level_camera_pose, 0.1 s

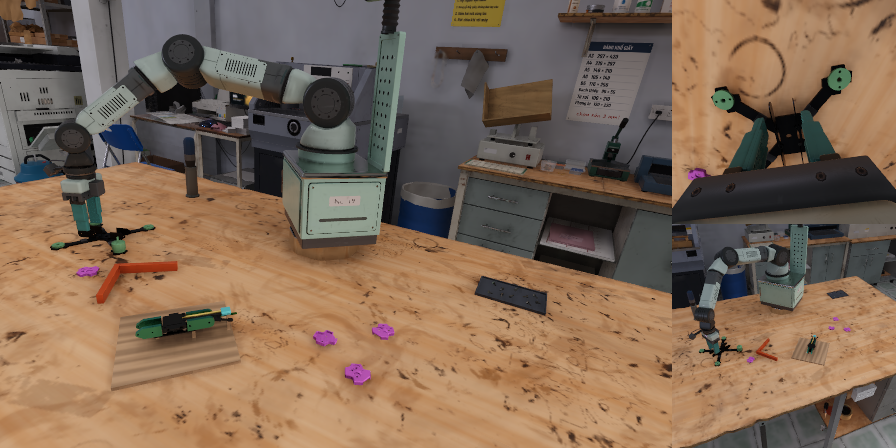R -619 418 956, 0 100 0, 3 0 100, 44. Camera 1220, 3 37 93, 100 -7 0
R345604489500600500503500600044

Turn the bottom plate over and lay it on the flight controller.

R345608489500600500503500600044
